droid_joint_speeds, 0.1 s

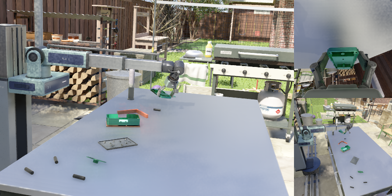R joints -9 88 198 201 25 -108 -112, 809 218 68, -38 35 -86, -80 -59 11, 83. Torso joints 555. Base. Camera 1165 -1958 555, -21 95 -23, 97 22 5

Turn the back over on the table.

[0.03, 0.00, -0.011, -0.011, 0.24, 0.00, 0.70, 0.24, 0.000, 0.000, 0.000, 0.00]
